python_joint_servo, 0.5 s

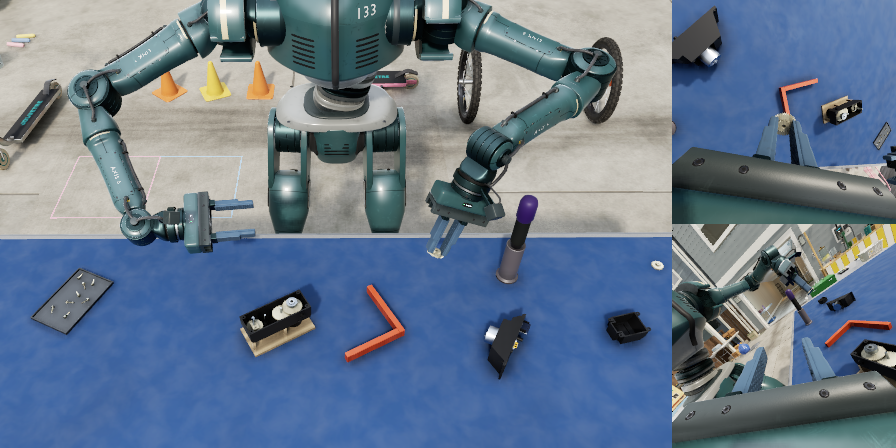R joints 55 61 -84 87 -8 70 -94, 406 -171 196, -13 99 -2, 91 11 -39, 50. L joints 77 60 -84 111 83 -62 -124, 480 193 195, 28 -35 -90, 4 -93 37, 17. Torso joints 417. Base. Camera 1232 11 1035, -69 -1 -72, 0 100 -1
right.servo_j([0.951, 1.062, -1.472, 1.514, -0.133, 1.218, -1.648])
right.gripper.move(0.050)
left.servo_j([1.352, 1.040, -1.464, 1.937, 1.443, -1.074, -2.159])
left.gripper.move(0.017)
torso.move(0.417)
base.move(0.000, 0.000, 0.000)

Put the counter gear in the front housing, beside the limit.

right.servo_j([0.962, 1.065, -1.484, 1.517, -0.127, 1.216, -1.649])
left.servo_j([1.318, 0.984, -1.459, 2.088, 1.335, -0.813, -2.088])
left.gripper.move(0.014)
torso.move(0.416)
